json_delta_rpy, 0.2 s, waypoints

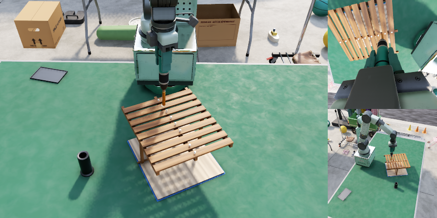R 367 0 356, 0 0 -100, -90 -44 0, 31. Camera 1165 22 910, -73 -2 -68, -2 100 0

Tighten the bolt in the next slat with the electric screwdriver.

{"arm": {"position": {"x": 13.8, "y": 7.3, "z": 2.0}, "grip": 0.00}}
